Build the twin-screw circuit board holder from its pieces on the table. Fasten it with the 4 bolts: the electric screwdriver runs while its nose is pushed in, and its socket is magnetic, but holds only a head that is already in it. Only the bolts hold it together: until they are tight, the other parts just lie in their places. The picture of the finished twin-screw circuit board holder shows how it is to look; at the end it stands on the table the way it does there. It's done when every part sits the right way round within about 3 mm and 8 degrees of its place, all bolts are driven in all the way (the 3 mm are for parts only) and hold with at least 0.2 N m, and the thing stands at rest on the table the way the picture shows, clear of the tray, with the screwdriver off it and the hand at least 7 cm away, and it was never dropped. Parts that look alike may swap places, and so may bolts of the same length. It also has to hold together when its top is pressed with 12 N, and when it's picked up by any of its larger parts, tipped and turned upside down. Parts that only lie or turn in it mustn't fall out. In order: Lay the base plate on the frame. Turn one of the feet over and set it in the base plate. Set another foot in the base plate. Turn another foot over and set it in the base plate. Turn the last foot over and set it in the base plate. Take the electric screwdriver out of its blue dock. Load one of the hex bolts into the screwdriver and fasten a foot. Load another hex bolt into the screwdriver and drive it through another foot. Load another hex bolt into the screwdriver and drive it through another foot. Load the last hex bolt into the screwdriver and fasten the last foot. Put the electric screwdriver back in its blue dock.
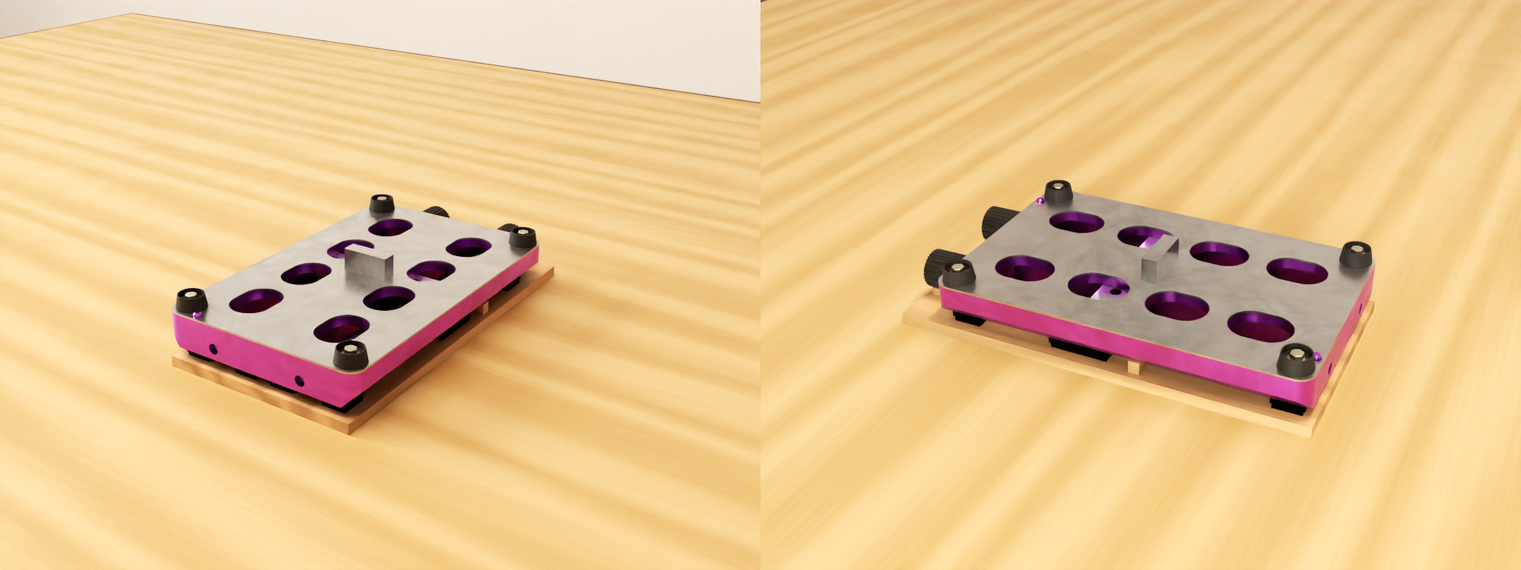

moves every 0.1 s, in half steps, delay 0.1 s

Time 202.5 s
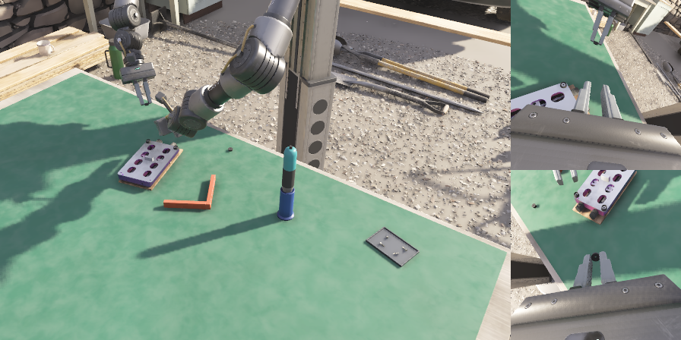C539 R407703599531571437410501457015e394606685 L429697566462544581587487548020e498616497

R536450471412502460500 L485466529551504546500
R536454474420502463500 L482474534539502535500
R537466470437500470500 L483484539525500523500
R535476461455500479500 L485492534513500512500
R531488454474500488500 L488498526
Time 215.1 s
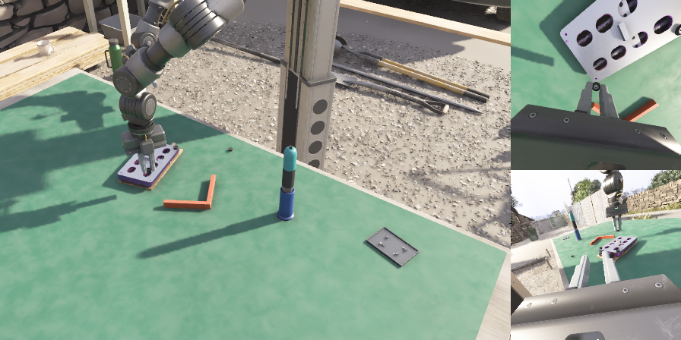C539 R408694613543500410410500457024e416631694 L422708515500600500590500543014e464594508

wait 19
L500504500
L500512500
L501520502
L501528502
L500530500
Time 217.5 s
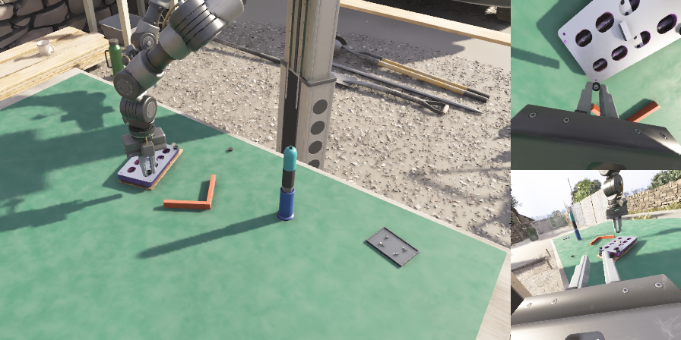C539 R408694613543500410410500457024e416631694 L422711516500600500590500543014e464596509

L500530500
L500524500
L500516500
hold
L502504499
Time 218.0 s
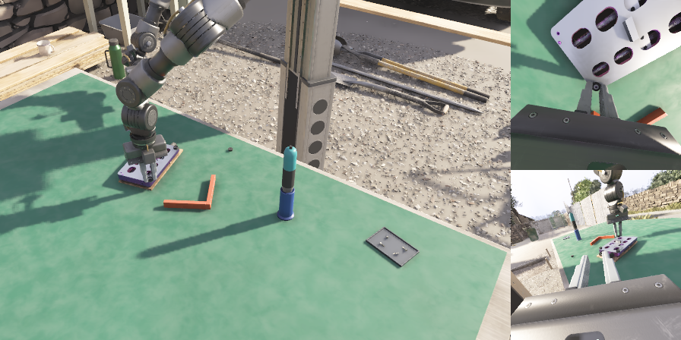C539 R408694613543500410410500457024e416631694 L422717516500600500590500543014e464601514

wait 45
L500502500500500500514
L500502500500500500510
hold
hold
hold
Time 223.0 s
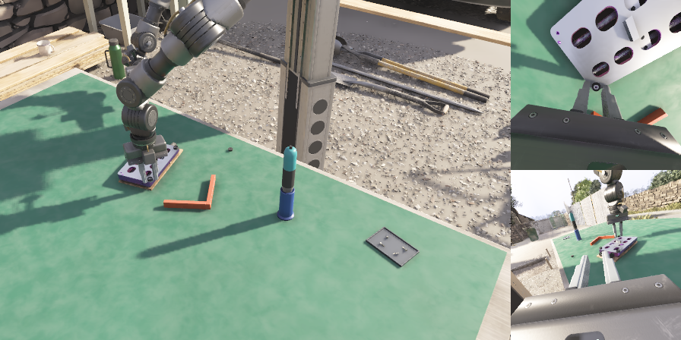C539 R408694613543500410410500457024e416631694 L422717516500600500590500543025e464602514

L500496500
L500490500
L505480503
L515470511
L531464526
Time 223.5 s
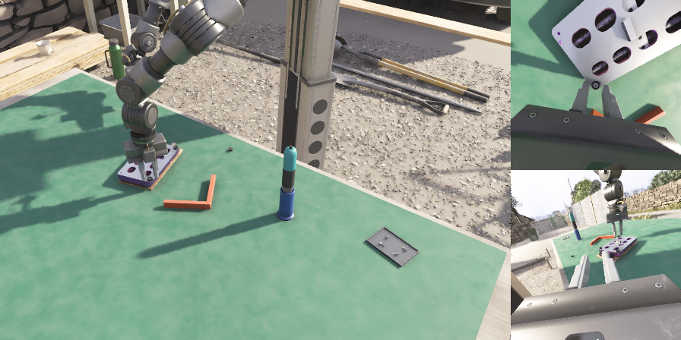C539 R408694613543500410410500457024e416631694 L423714516500600500590500543024e464599511

L547462539
L564466553
L575470562
L582478569
L586486571
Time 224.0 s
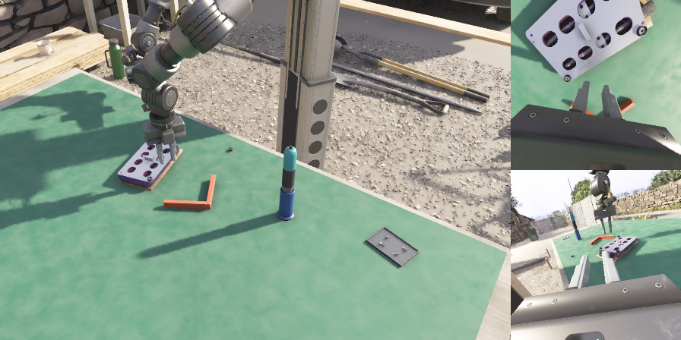C539 R408694613543500410410500457024e416631694 L436707527500600499590501543024e469593501

L586494571
L587500570
L586504571
L584506572
L586512574e501536523
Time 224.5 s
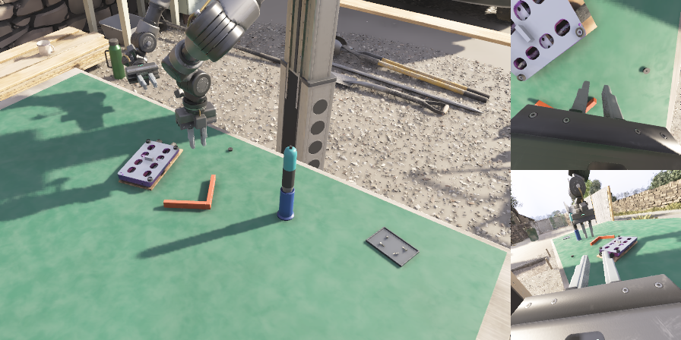C539 R408694613543500410410500457024e416631694 L457706545500600500590500543024e474597499

L584518572
L578522565
L567522556
L551518540
L535514528
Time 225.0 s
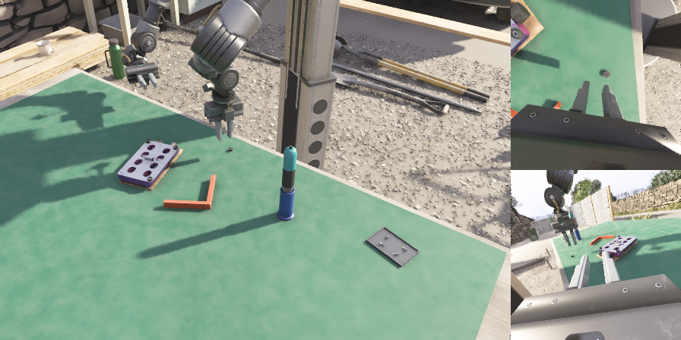C539 R408694613543500410410500457024e416631694 L476710561500600500590500543024e476609506

L517508514
hold
L501500502
hold
hold
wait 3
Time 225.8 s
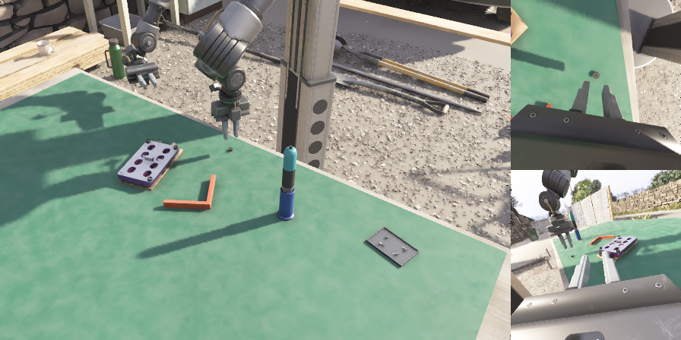C539 R408694613543500410410500457024e416631694 L479711563500600500590500543024e477611508

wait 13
L500508500
L498516501
L498532501
L500542503
L500548503e522532510
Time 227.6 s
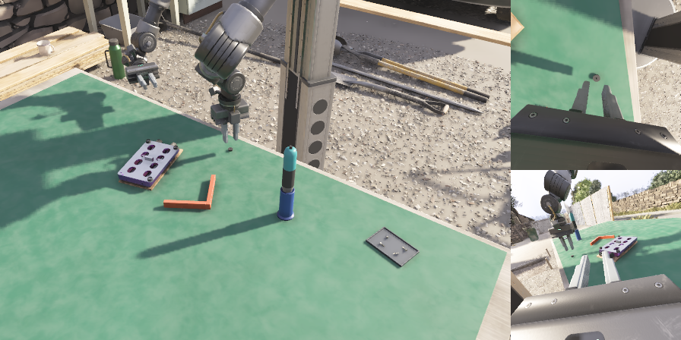C539 R408694613543500410410500457024e416631694 L478716563500600500590500543024e477612508

L498546501e532534506
L500538500
L502526499
R500500500 L500514500
L500508500
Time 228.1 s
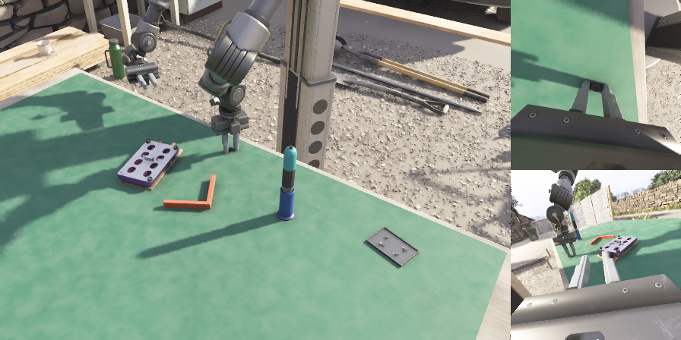C539 R408694613543500410410500457024e416631694 L479725563500600500590500543024e483619511

hold
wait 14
L500500500
L498494501
L498492501
hold
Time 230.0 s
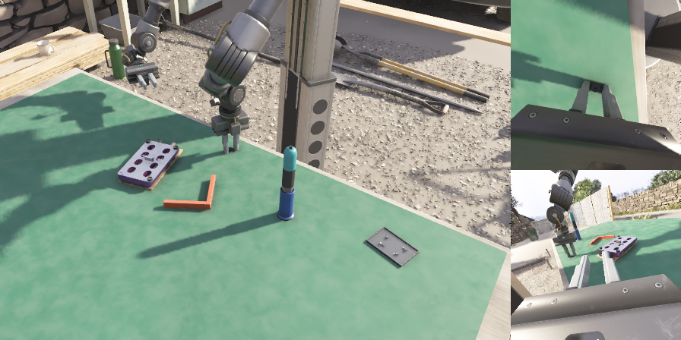C539 R408694613543500410410500457024e416631694 L478725564500600500590500543024e483619511

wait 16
L500500500500500500487
hold
hold
hold
R500500500500500500496
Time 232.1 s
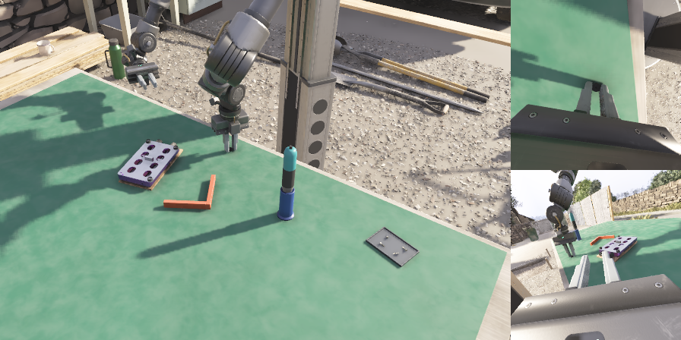C539 R408694613543500410410500457024e417631694 L478724564500600500590500543015e482619510

R502498496 L500496500
R505494488 L500492500
R511490470500500500507 L500480500
R516486449 L497466500503500500500
R523486429 L486450502512500505500
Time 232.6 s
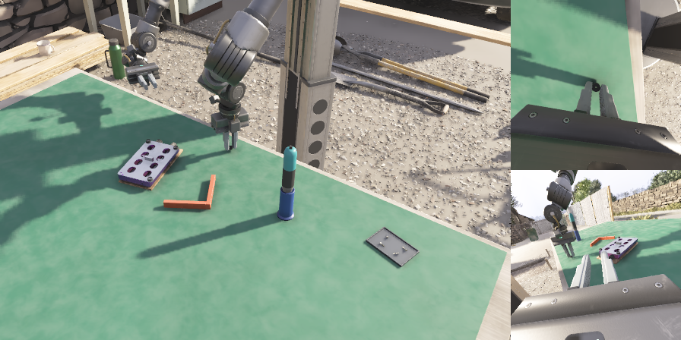C539 R410693608543500410410500457020e416630693 L478721564500600500590500543015e482617509

R528488420 L470440508526500512500
R529492424 L447436515544500520500
R524496436 L424438519562500528500
R519500454 L402440525577500536500
R513500473 L388442524585500543500
